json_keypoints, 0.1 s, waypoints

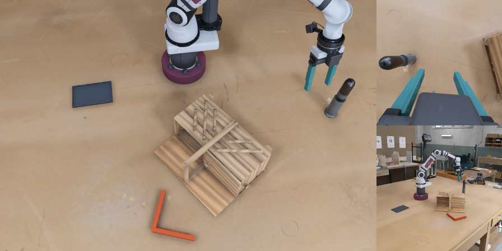R 290 383 210, 22 2 -98, 21 -98 2, 60. Camera 879 -82 1090, -49 5 -87, 13 99 -1
{"arm": {"points": [264.1, 380.1, 327.4, 282.2, 421.8, 209.3, 298.6, 343.7, 211.3]}}

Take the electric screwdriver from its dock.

{"arm": {"points": [250.0, 451.0, 333.5, 261.9, 496.7, 216.2, 286.8, 420.9, 216.4]}}
